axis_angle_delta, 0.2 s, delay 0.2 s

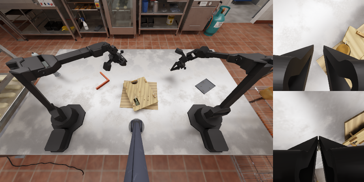R 449 -295 838, -4 63 -77, -86 37 35, 2. L 424 93 916, 25 -37 -89, -68 -72 11, 15. Head 0 60. Camera -93 0 1412, 50 0 -87, 0 -100 0

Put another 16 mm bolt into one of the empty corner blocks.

right position: 0.1 7.7 1.4; rotation: 0.68 -0.33 0.66 15.3; gripper: 0.0
left position: -0.3 -8.2 0.8; rotation: -0.94 -0.28 -0.21 9.0; gripper: 1.5
